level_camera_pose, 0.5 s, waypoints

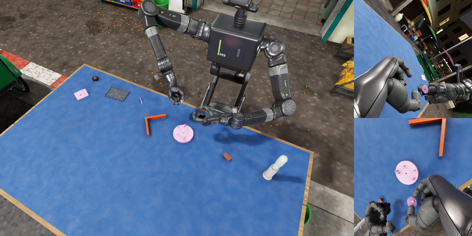R 26 876 749, 76 29 -58, -41 91 -8, 11, tips 17 28 107, 18 64 108, 6 45 63, -10 43 56, -22 42 51. L 97 866 686, -70 -7 71, 72 -9 69, 19, tips 17 -23 106, 17 -71 108, 6 -43 74, -10 -40 66, -21 -39 59. Base. Camera 1065, -1 81 59, 100 1 0
R507719437576529442459591492011t500500500i500500500m500500500r500500500l500500500 L524716422430493571572491569019t500500500i500500500m500500500r500500500l500500500 B500500500

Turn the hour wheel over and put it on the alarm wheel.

R513714432568514428479598499000t500505497i501494498m500500501 L516714429428487568569488571019t500500501i500499500m500500499l501500501
